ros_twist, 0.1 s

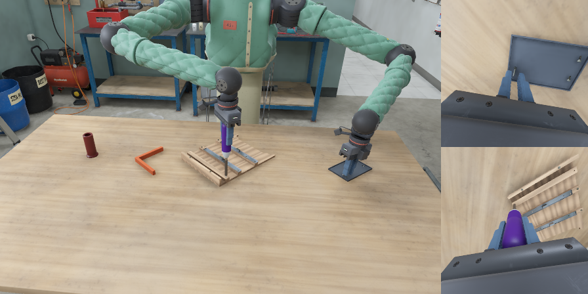R 822 3 187, 0 -1 -100, -86 -50 0, 33. L 747 461 29, 5 -9 -99, -56 82 -10, 14. Base. Camera 1798 81 760, -85 -9 -53, -10 99 0

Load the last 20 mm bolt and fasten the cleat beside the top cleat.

right_twist: {linear: {x: -0.004, y: 0.003, z: -0.030}, angular: {x: 0.00, y: 0.00, z: 0.00}}
right_gripper: {position: 0.000}
left_twist: {linear: {x: 0.000, y: 0.000, z: 0.000}, angular: {x: 0.00, y: 0.00, z: 0.00}}
left_gripper: {position: 0.014}
cmd_vel: {linear: {x: 0.000, y: 0.000}, angular: {z: 0.00}}
